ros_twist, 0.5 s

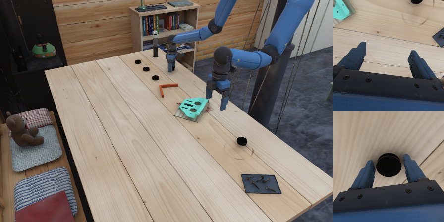R 343 -519 19, 0 0 -100, 77 64 0, 64. L 560 255 251, 1 0 -100, 0 100 0, 94. Base. Camera 1210 965 891, -39 -70 -60, -88 48 1

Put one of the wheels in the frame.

right_twist: {linear: {x: -0.001, y: 0.000, z: 0.000}, angular: {x: 0.00, y: 0.00, z: 0.00}}
right_gripper: {position: 0.040}
left_twist: {linear: {x: 0.000, y: 0.000, z: 0.000}, angular: {x: 0.00, y: 0.00, z: 0.00}}
left_gripper: {position: 0.094}
cmd_vel: {linear: {x: 0.000, y: 0.000}, angular: {z: 0.000}}
